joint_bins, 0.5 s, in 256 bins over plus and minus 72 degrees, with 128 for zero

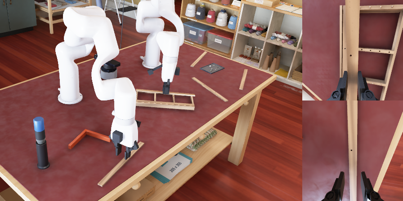R joints -5 33 -13 101 10 48 -124, 611 -493 61, -1 1 -100, 98 19 -1, 34. L joints 40 11 1 131 7 29 -103, 431 2 92, 8 -16 -98, -67 72 -17, 20. Camera 1329 -1255 915, -53 68 -51, 76 65 8

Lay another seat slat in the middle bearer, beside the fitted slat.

127 129 129 129 128 125 127 98 127 134 129 132 127 115 125 43
